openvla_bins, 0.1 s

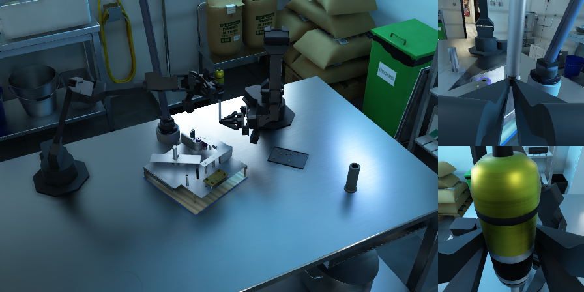R 8 -229 1851, 80 -5 60, 53 52 -67, 34. L 13 -93 1953, -99 10 11, 2 -62 78, 3. Camera 1308, -1 -78 -63

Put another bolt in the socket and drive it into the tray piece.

128 128 128 128 128 128 113 128 127 128 127 128 128 8
